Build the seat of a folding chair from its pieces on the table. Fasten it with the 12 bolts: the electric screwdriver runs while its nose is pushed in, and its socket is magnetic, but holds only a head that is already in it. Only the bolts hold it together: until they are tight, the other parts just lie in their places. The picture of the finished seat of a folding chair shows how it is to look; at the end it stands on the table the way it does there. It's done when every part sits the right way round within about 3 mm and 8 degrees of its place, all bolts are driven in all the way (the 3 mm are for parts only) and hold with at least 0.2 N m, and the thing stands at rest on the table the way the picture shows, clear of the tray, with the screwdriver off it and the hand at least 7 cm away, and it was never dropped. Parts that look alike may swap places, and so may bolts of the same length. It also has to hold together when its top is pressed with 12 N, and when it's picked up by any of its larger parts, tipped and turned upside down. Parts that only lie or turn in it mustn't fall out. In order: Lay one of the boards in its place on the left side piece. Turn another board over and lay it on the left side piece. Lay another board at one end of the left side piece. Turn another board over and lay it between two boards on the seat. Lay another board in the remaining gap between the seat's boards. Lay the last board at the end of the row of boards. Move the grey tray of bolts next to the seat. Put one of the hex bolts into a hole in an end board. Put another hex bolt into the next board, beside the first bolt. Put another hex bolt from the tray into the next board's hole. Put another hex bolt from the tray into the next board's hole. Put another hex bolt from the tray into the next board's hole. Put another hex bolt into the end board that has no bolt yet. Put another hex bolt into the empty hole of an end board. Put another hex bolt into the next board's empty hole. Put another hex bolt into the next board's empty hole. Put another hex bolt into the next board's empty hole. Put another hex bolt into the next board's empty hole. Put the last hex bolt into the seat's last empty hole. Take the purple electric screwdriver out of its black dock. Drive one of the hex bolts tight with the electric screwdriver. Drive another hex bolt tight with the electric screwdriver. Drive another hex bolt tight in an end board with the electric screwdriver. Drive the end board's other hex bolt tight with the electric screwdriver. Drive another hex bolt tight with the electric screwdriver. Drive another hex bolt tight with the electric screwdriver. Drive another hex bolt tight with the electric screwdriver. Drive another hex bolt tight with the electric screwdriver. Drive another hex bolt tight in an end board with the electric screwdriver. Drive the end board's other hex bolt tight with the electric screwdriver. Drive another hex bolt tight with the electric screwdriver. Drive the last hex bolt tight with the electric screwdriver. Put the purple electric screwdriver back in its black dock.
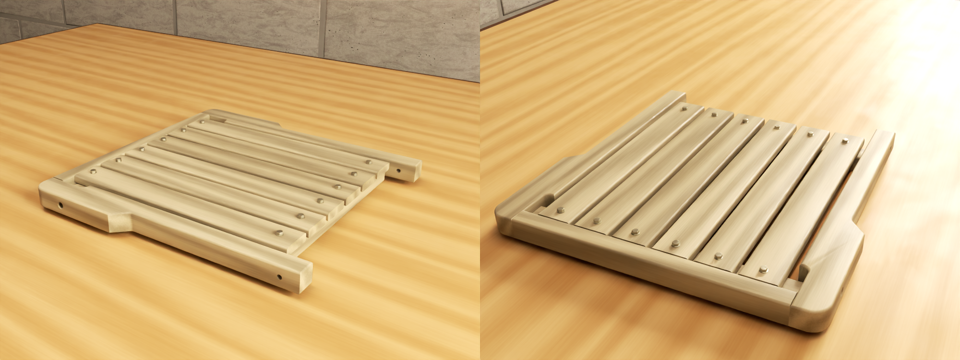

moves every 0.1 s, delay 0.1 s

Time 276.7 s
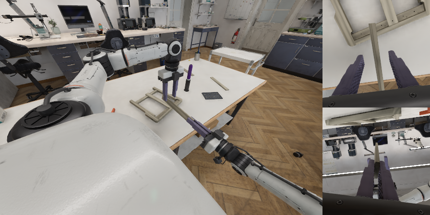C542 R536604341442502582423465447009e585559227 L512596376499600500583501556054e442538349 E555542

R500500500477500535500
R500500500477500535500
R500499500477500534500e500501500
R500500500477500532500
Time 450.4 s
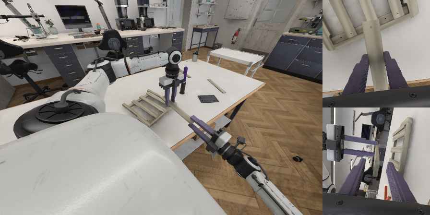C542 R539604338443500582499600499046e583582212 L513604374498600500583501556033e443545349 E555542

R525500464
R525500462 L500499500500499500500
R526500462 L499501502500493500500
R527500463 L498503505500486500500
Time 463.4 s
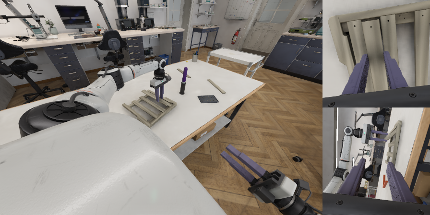C542 R565605301443500582499600500046e598577177 L497623407501600501433502426033e449552349 E555542

L502514499
L503517498e502502500
L502514498
L501509500
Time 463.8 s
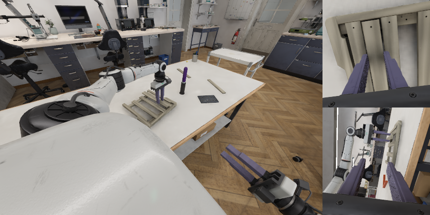C542 R565605301443500582499600500046e598577177 L498628407501600501433501426033e450553349 E555542

L500507500
L500505500
L500503500
hold
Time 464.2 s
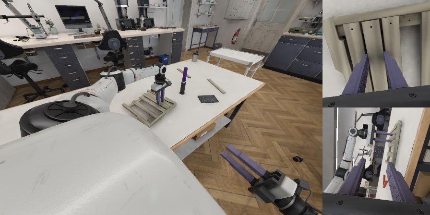C542 R565605301443500582499600500046e598577177 L498631407501600501433501426033e451554349 E555542

hold
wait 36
L500500500500500501515
L500500500500500501509
hold
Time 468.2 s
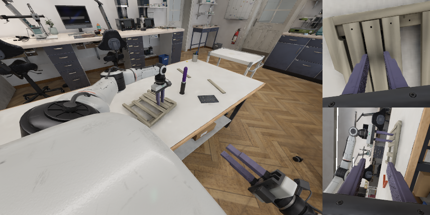C542 R565605301443500582499600500046e598577177 L498632407501600501433501426033e451554349 E555542

hold
hold
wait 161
L500493501
L499482501500501500514
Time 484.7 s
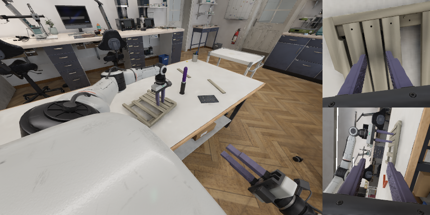C542 R565605301443500582499600500046e598577177 L498632407500600501433501426042e451554349 E555542

L493472504502502501500
L483466509503503502500
L474465513504505503500
L470466516505506503500
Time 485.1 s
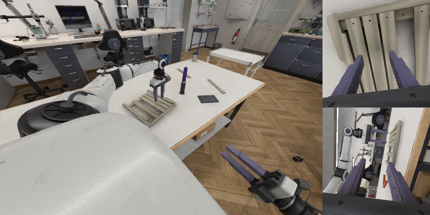C542 R565605301443500582499600500046e598577177 L494621409499600504431502428056e448550350 E555542

L468467518505506504500
L466468519505507504500
L466468519505507504500
L467468518506507505500
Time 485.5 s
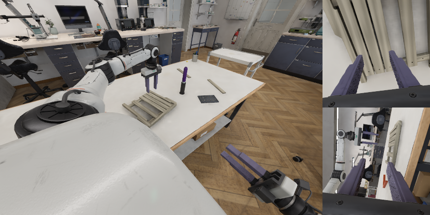C542 R565605301443500582499600500046e598577177 L480606417495599512424504435056e441545349 E555542

L467468517506507505500
L467467518506506504500
L467467519506506504500
L467468519505507505500
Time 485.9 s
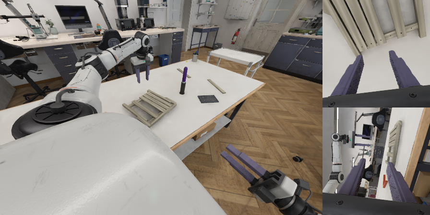C542 R565605301443500582499600500046e598577177 L465591424490597521417504444056e435541347 E555542

L466468518505507505500
L466467518506506504500
L467468518506506504500
L471471517506506504500
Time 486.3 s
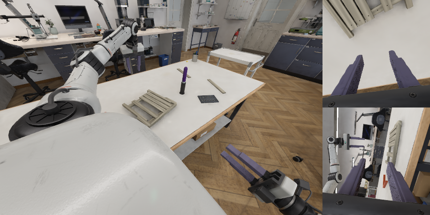C542 R565605301443500582499600500046e598577177 L450576432487595530412503453056e434538347 E555542

L477477514505505504500
L483483511504503503500
L490488508502502502500
L493492505501501501500
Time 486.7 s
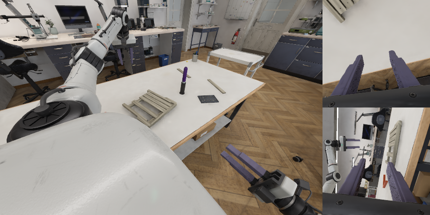C542 R565605301443500582499600500046e598577177 L440566438485592537408501460056e434535347 E555542

L496495503501501501500
L497497502
L498498502501500501500
hold
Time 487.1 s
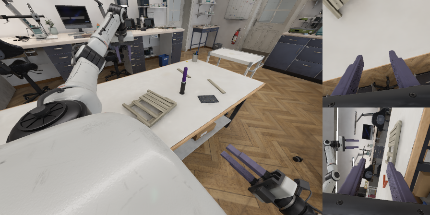C542 R565605301443500582499600500046e598577177 L437563440485591538408501462056e436534347 E555542

L500500500
hold
hold
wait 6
B503500500
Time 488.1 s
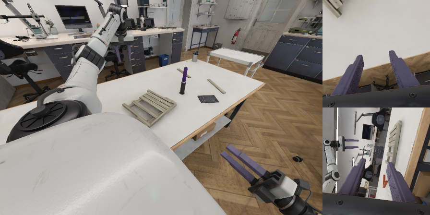C542 R565605301443500582499600500046e598577177 L437563440484591539408500462056e436534347 E555542

B509500500
B516500500
B522500500
B528500500
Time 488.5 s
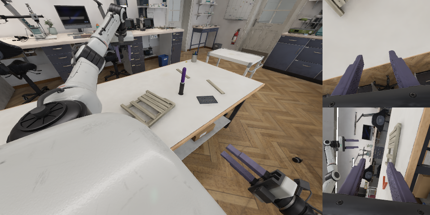C542 R565605301443500582499600500046e597577176 L437563440484591539408500462056e435534346 E555542

B535500499
B541500499
B546500500
B550500500
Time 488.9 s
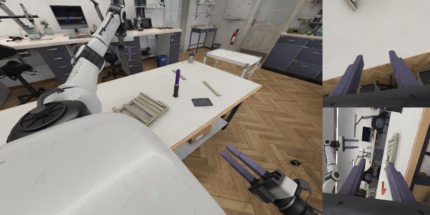C542 R565605301443500582499600500046e596577175 L437563440484591539408500462056e433534346 E555542

B555500499
B559500499
B562500500
B565500500
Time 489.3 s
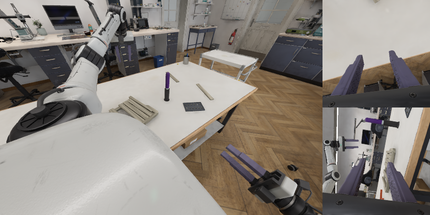C542 R565605301443500582499600500046e595577175 L437563440484591539408500462056e433534345 E555542

B568500499
R501500500 L501500500 B570500499
B571500499
R500500500 L499500500 B571500500
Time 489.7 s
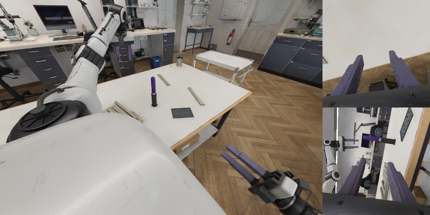C542 R565605301443500582499600500046e595577174 L437563440484591539408500462056e432534345 E555542

B570500500
B570500499
R500500499 L501500500 B569500499
B566500499
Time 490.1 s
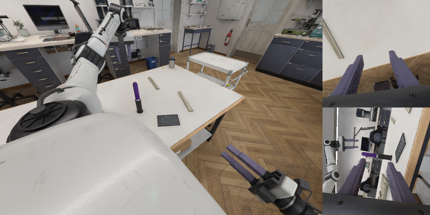C542 R565605301443500582499600500046e595577175 L437563440484591539408500462056e432534345 E555542

B563500500
R499499500 L498500499 B561500500
B557500499
R500500500 L501500500 B552500499
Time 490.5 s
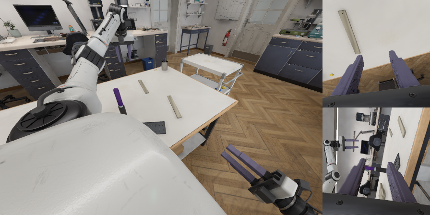C542 R565605301443500582499600500046e595577175 L437563440484591539408500462056e433534345 E555542

L501499500 B548500500
R499500500 L498499500 B543500500
B537500499
B531500499
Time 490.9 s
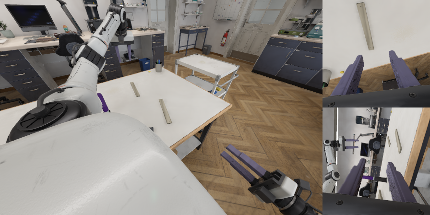C542 R565605301443500582499600499046e596577175 L437563440484591539408500462056e434534346 E555542

B525500500
B518500500
B512500500
hold
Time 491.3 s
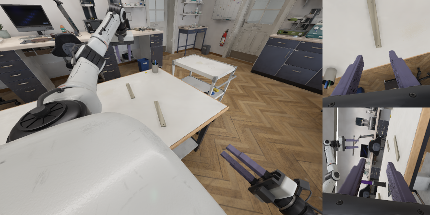C542 R565605301443500582499600499046e597577176 L437563440484591539408500462056e435534347 E555542

hold
hold
hold
hold
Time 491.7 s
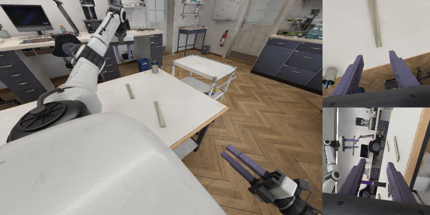C542 R565605301443500582499600500046e598577177 L437563440484591539408500462056e436534347 E555542

R501500500
hold
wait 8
L500509500
L499522500
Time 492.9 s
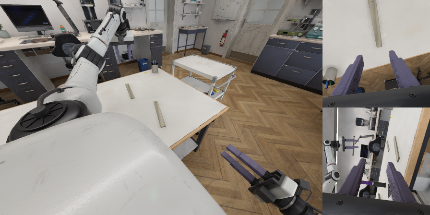C542 R565605301443500582499600500046e598577177 L437563440484591539408500462056e436534347 E555542

L499535501
L499544501
L499549501
L499550500
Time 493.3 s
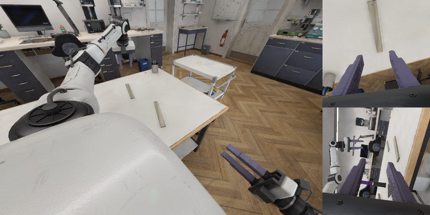C542 R565605301443500582499600500046e598577177 L437577441484591539408500462056e430538345 E555542

L499551501
L499551501500499499500
L499549501
L499546501
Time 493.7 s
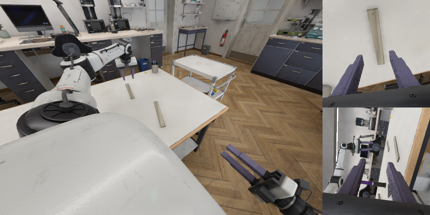C542 R565605301443500582499600500046e598577177 L436600441484591539408500461056e426541343 E555542

L500538500
L500529500
L499518500
L500512499
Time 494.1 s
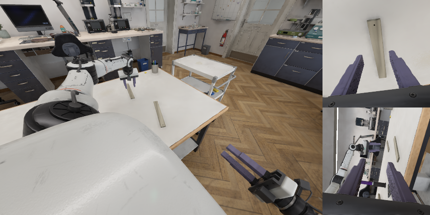C542 R565605301443500582499600500046e598577177 L436617441484591539408501461056e428544344 E555542

L500508499
L500505500
L500502500
hold
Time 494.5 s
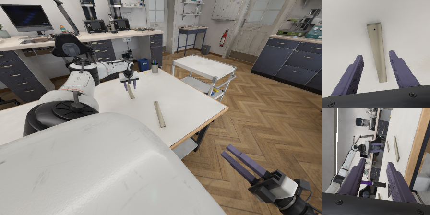C542 R565605301443500582499600500046e598577177 L436621441484591539408501461056e429545344 E555542

hold
hold
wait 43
L500505500500500500496
L499514499
